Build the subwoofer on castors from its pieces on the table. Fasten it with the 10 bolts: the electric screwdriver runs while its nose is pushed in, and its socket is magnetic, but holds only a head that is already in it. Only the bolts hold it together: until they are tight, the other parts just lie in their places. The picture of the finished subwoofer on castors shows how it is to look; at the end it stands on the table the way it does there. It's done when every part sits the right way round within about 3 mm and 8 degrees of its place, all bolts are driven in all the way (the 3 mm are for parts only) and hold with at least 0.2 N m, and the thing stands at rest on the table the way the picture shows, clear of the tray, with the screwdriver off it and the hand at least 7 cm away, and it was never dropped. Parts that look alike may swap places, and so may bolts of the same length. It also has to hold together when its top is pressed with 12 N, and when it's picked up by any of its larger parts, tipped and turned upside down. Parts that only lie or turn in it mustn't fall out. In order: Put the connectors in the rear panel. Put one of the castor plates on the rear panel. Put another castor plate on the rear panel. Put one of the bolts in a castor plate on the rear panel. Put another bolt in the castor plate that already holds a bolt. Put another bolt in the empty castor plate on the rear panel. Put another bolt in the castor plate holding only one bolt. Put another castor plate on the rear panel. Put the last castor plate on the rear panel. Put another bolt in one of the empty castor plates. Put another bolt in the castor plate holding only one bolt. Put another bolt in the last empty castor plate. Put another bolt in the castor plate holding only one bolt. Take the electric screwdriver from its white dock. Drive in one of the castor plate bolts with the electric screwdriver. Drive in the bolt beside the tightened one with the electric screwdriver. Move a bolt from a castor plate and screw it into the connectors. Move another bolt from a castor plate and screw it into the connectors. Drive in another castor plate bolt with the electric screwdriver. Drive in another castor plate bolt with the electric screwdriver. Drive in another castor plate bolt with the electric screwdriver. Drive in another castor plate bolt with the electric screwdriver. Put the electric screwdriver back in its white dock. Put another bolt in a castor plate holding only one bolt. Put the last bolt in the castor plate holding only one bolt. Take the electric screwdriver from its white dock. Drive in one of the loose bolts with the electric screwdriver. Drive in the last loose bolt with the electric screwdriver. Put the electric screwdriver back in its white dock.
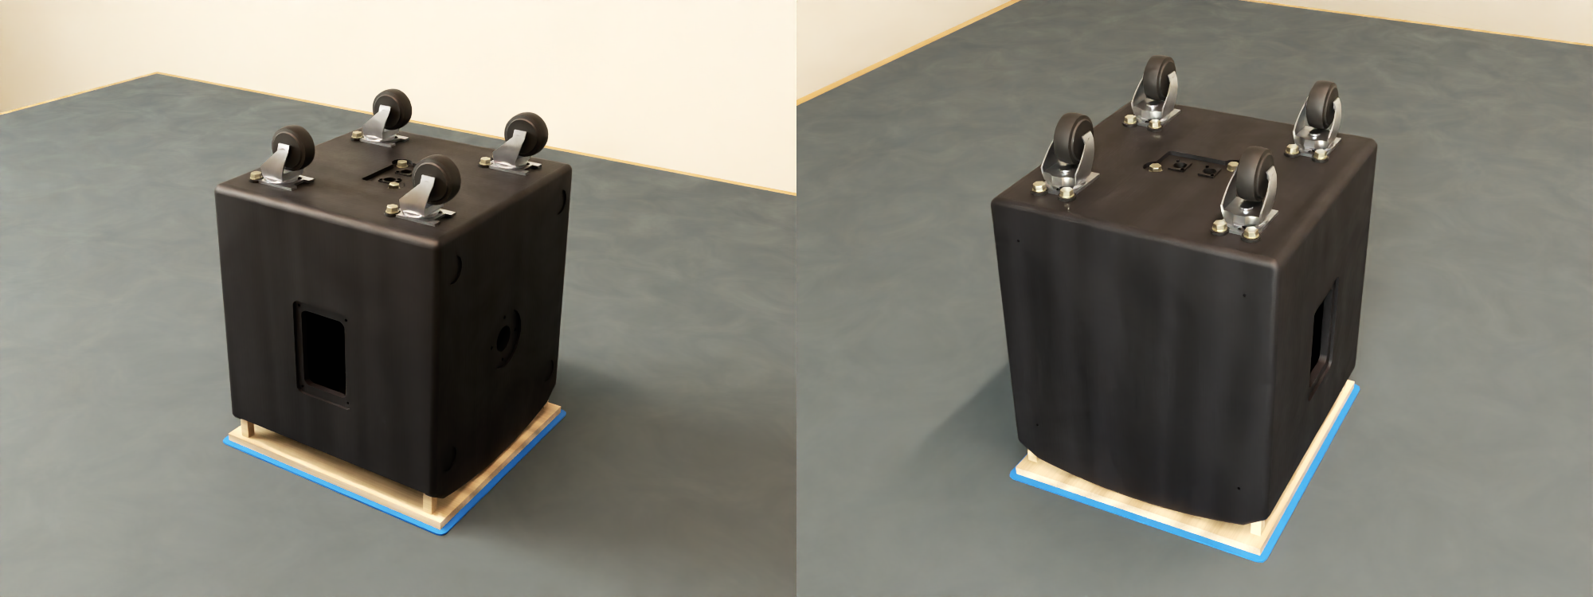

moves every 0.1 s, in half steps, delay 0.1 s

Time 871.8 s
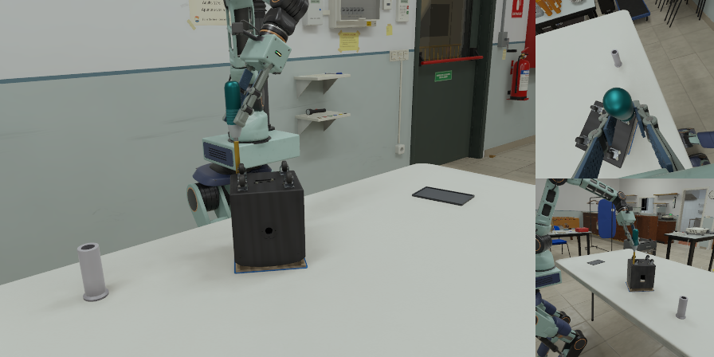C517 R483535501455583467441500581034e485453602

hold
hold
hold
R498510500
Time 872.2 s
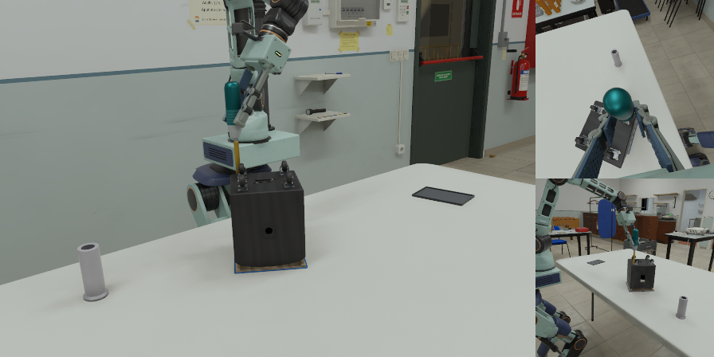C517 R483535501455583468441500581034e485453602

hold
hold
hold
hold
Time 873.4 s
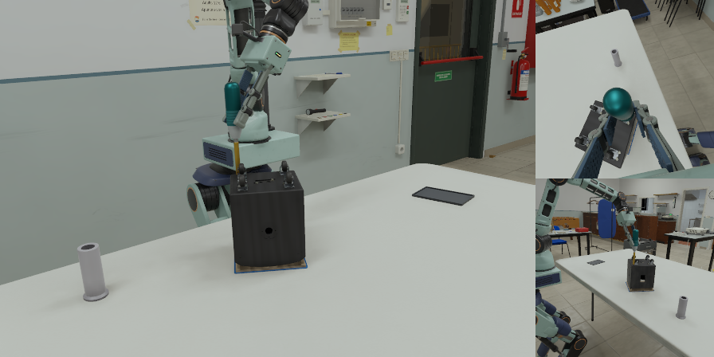C517 R483535501456584468441500581034e485453602

hold
hold
hold
hold
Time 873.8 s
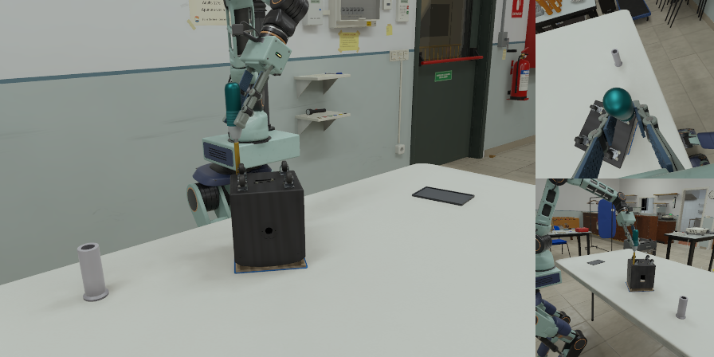C517 R484535501456583467440500580034e485453602

hold
hold
hold
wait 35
R498500498
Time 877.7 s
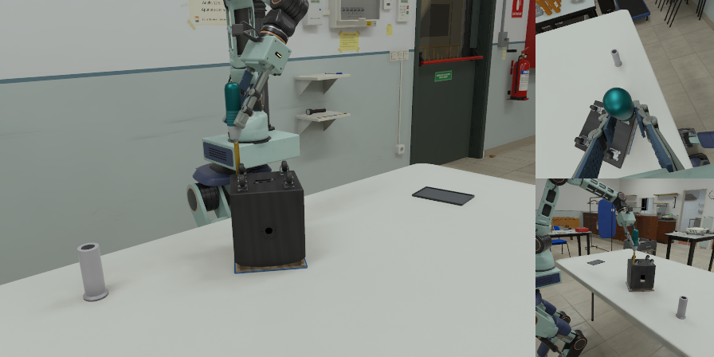C517 R484535501455583467441500581034e485453602

R498482498
R510470501
R536462506
R563466509
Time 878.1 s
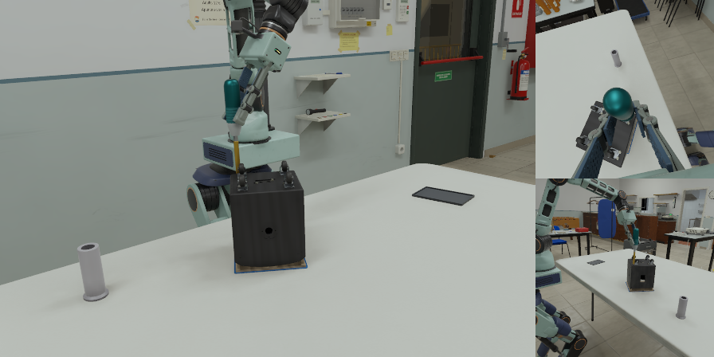C517 R485531501455584468441499581034e485453602

R572478506
R574484506
R572486506
R568494504
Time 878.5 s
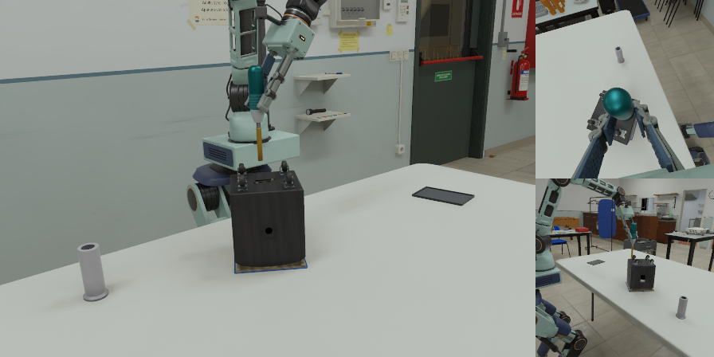C517 R500527503455584468441499581034e490455599

R554508501
R538522496
R518526495
R504520496
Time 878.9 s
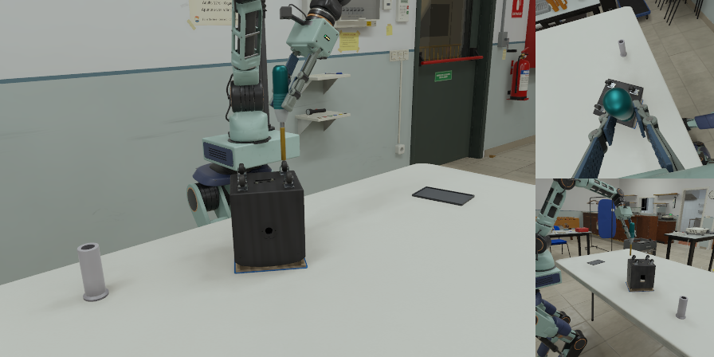C517 R510529503455583468441499581034e492457595

hold
R500500500
hold
hold
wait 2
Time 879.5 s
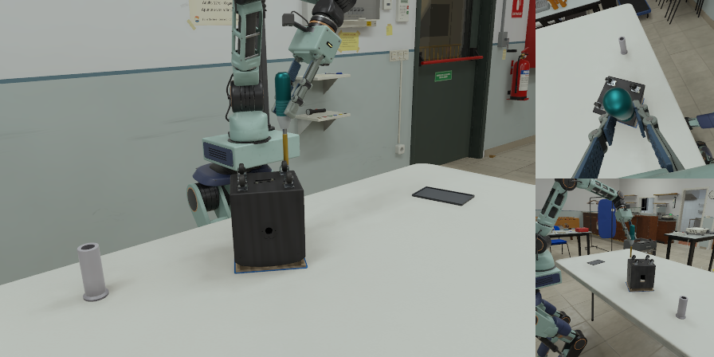C517 R511531503455584468441499581034e493457594

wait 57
R500500504
R502502506
R502504506
R500504502
R498504500
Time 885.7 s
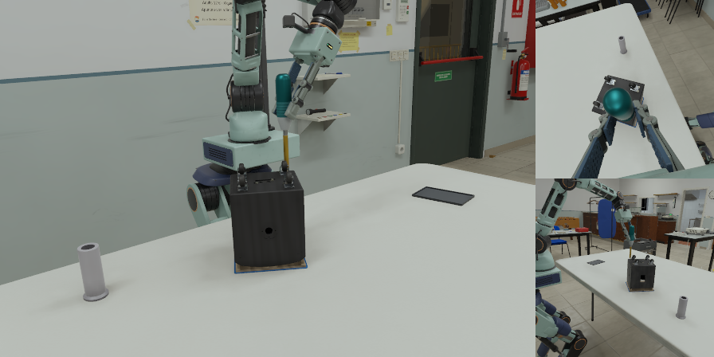C517 R511533503455583468441499581034e493457594

R498502502
R500500502
R498500500
R498500498
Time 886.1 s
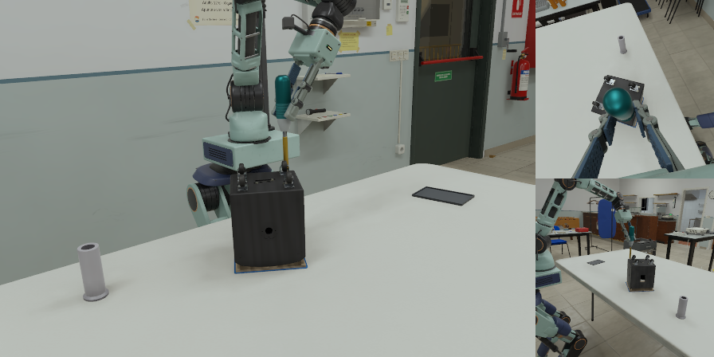C517 R511533504455583468441499581034e493457594

R498498496
hold
R502500498
R504500500
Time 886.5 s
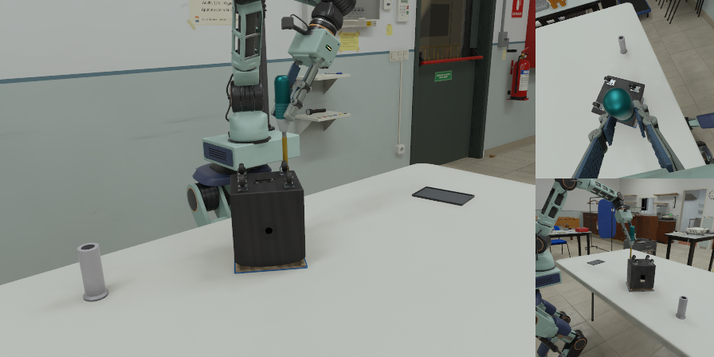C517 R511533503455584468441499581034e493457594

R506500500
R506500500
hold
R502498502
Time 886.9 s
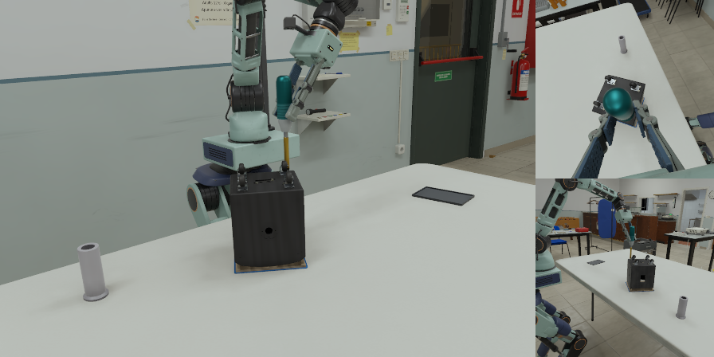C517 R512533503455583468441499581034e493458593

R500498504
R498498504
R496498502
R496498500
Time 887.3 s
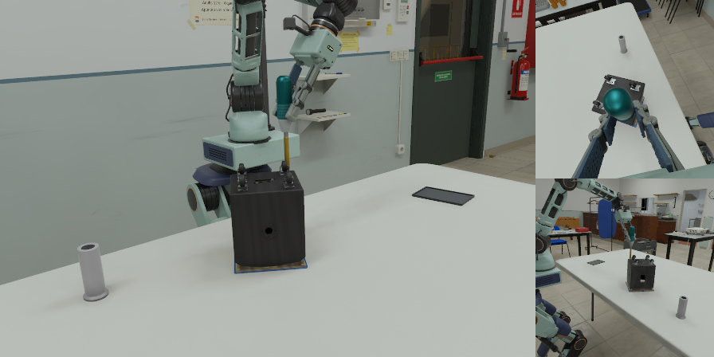C517 R511533503455584468441500581034e493457594

R498498498
R500500498
R502500498
hold
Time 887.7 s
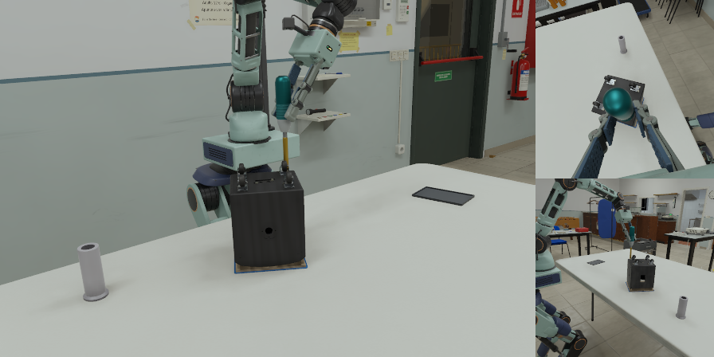C517 R511533503455583468441499581034e493457594

R502500500
hold
R500498502
R500500502
hold
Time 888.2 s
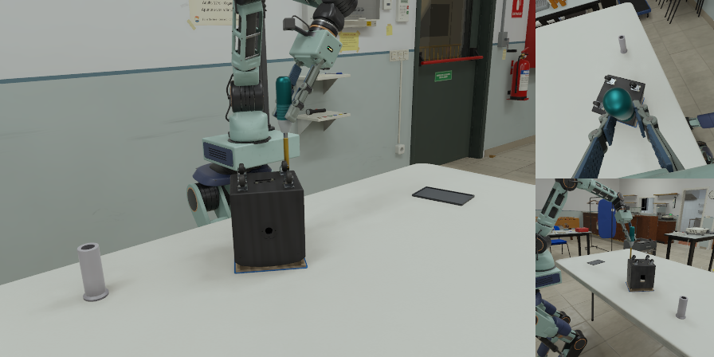C517 R511534503455583468441499581034e493457594

hold
R500500500
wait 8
R500502502
R500506502
R500508500
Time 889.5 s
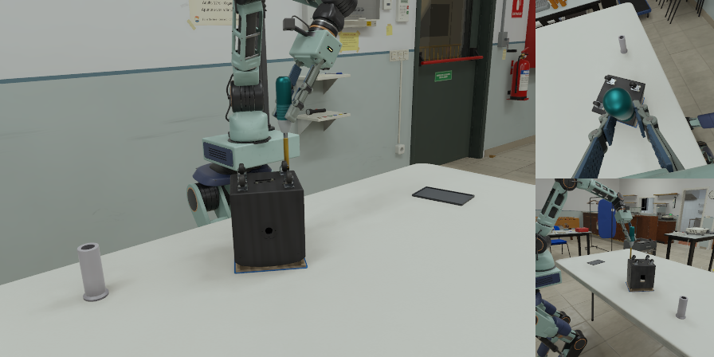C517 R511534503455583468441500581034e493457594

R500510500
R498510500
R500510500
hold
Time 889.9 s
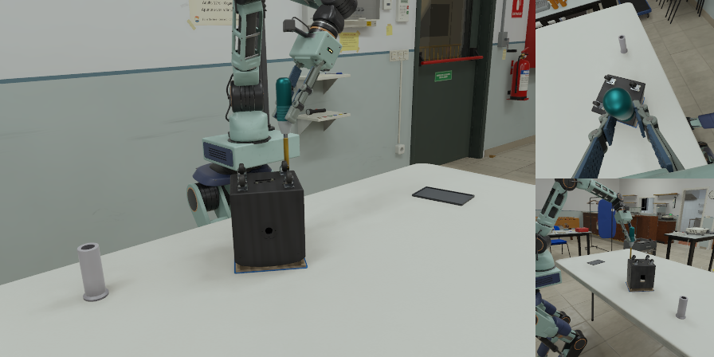C517 R511534503455583467441500581034e493457594

hold
hold
hold
hold
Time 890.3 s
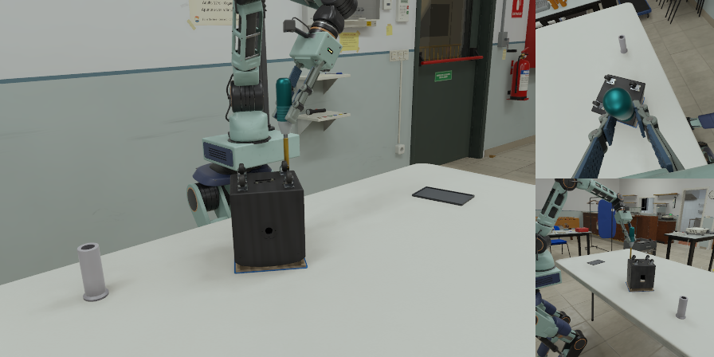C517 R511535503455583468441500581034e493457594

R500510500
hold
hold
hold
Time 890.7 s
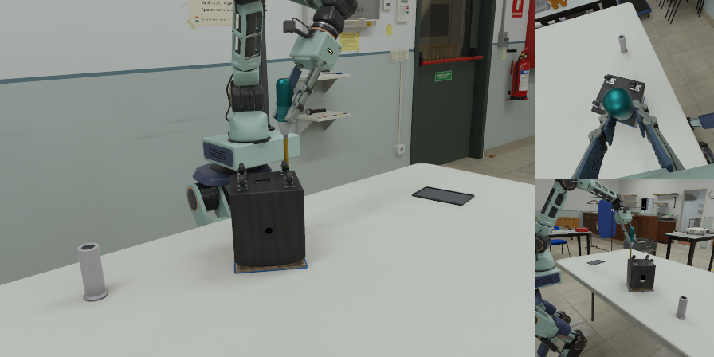C517 R511535503455583467441500581034e493457594

R500510500
hold
hold
hold
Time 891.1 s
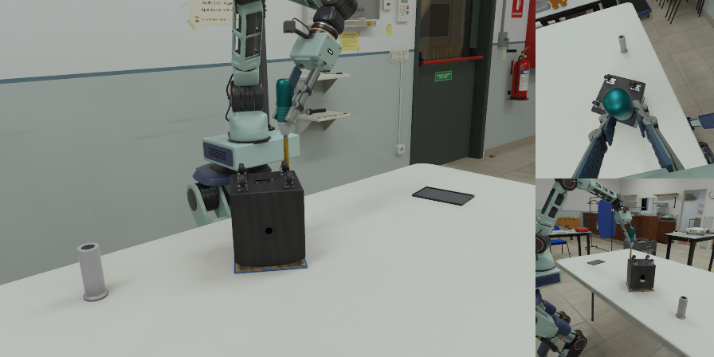C517 R511535503455583467441500581034e493457594

hold
R500510500
hold
hold
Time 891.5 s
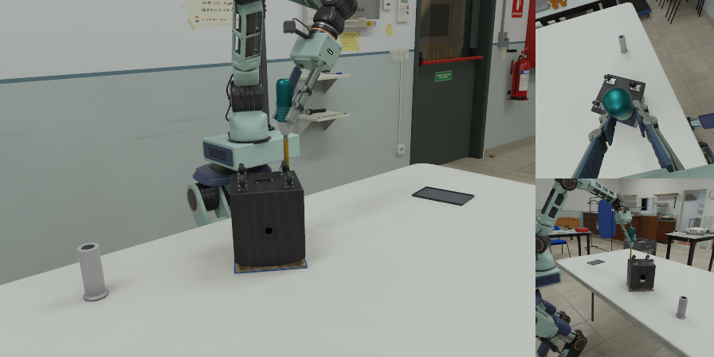C517 R511535503455583467441500581034e493457593

R500510498
hold
hold
hold
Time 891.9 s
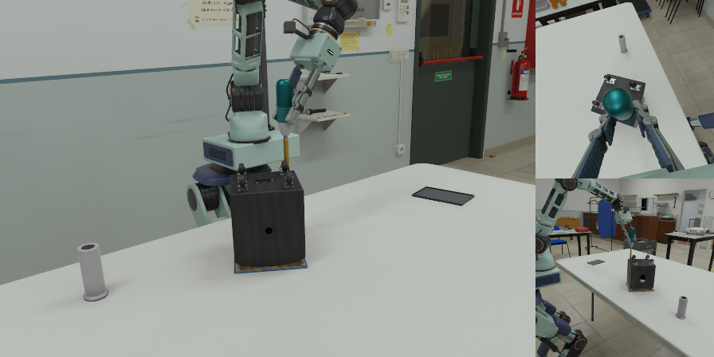C517 R511535503455583468441500581034e493458593

R500510500
hold
hold
hold
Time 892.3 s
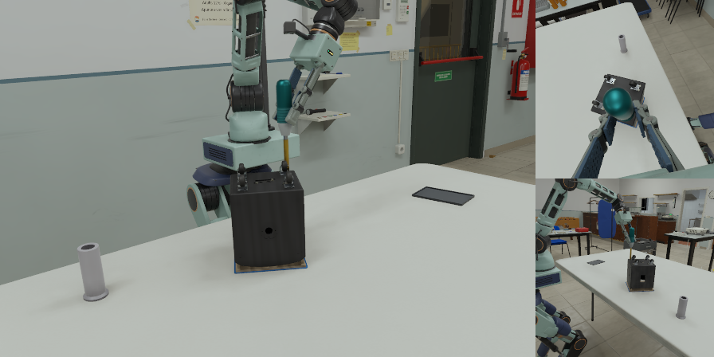C517 R511535503455583468441500581034e493458593

hold
hold
hold
hold
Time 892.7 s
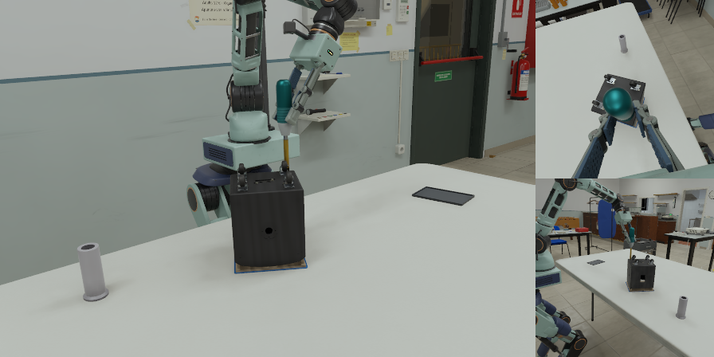C517 R511535503455583468441500581034e493457593

hold
hold
hold
hold
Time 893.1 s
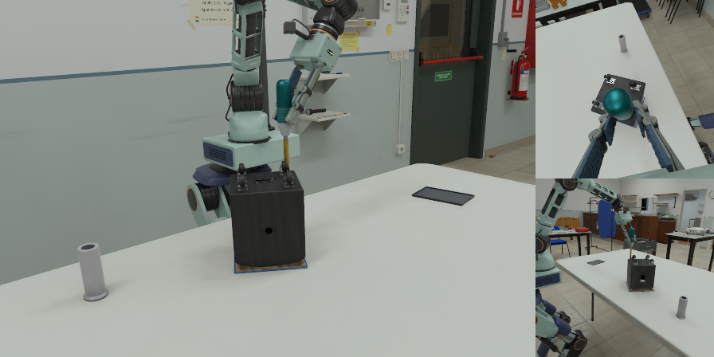C517 R511535503455583468441500581034e493458593

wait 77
R500504500
R498490500
R498472502
R498446506500498500500
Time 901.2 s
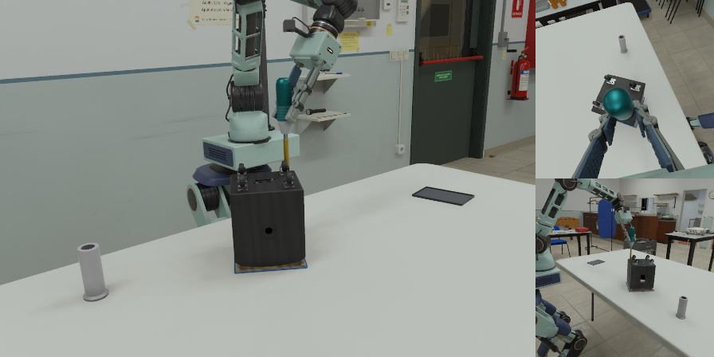C517 R511534503455583468441500581034e493457594

R488428503500494500500
R455446482500490500500
R424470464500488500500
R412482454500484500500
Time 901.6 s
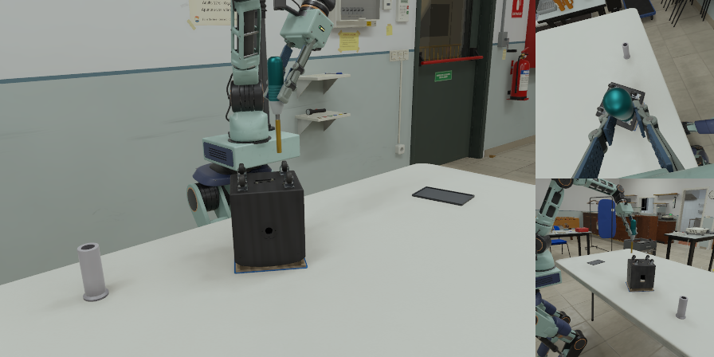C517 R502522499458584465436499577034e489455599

R413488452498482502500
R411492449498478502500
R413494450498478500500
R411496453498478500500
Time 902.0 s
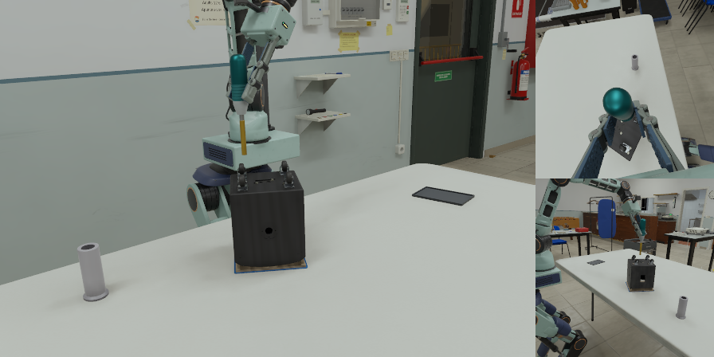C517 R486521490463584460426499567034e484454599

R410498455498478500500
R410500455498478500500
R410502457500478500500
R410508457500480502500
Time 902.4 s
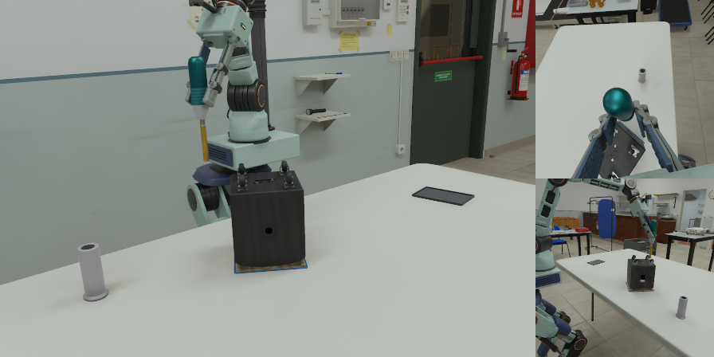C517 R463521478472584454415500552034e474456597

R412512456498482502500
R412516454498484500500e440528471
R411520453498488500500e424540464
R411520453498494500500
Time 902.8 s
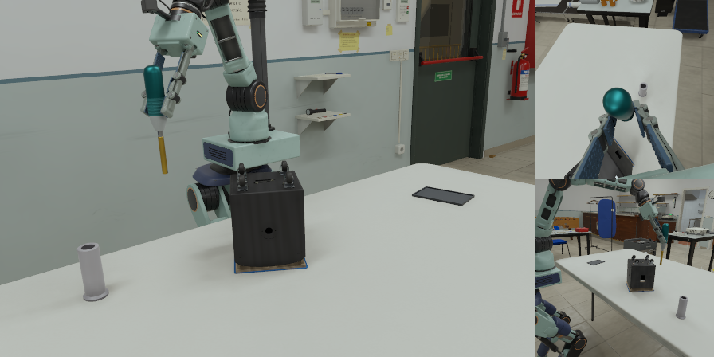C517 R446524469477584451410500543034e466460592

R413520452e438550457
R418520454
R416524456
R420528458
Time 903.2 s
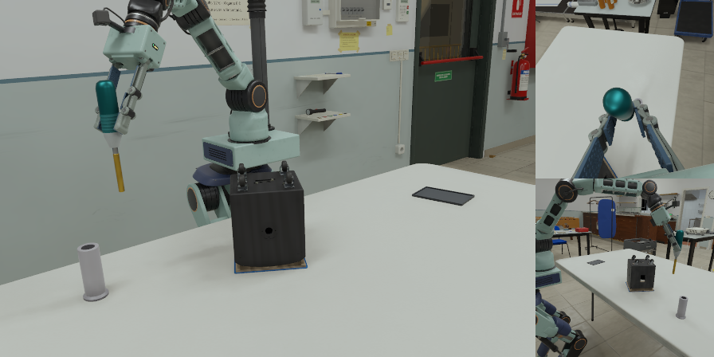C517 R425530457478584451409500541034e450474580

R426540460
R446564471
R471584483
R494592492
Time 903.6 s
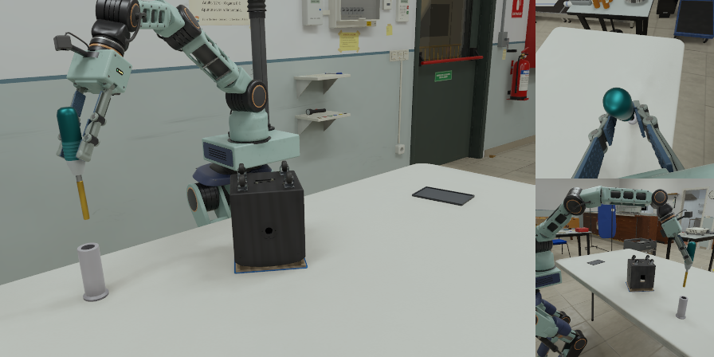C517 R413541451478584450409500541034e445484573

R504592498
R506588500500498500500
R504574500
R502562500
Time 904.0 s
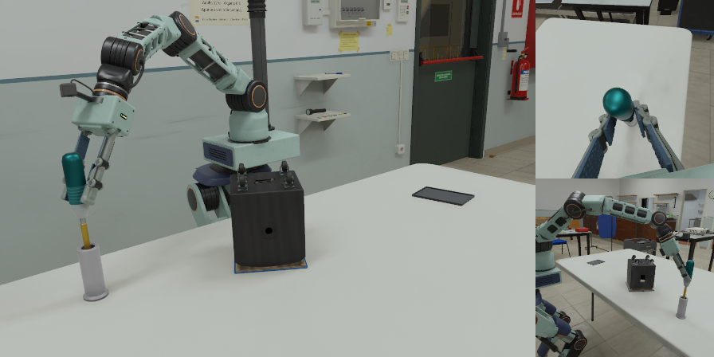C517 R413561450478584450409500540034e442488572

R502550502
R502538502
R500522502
R500508502
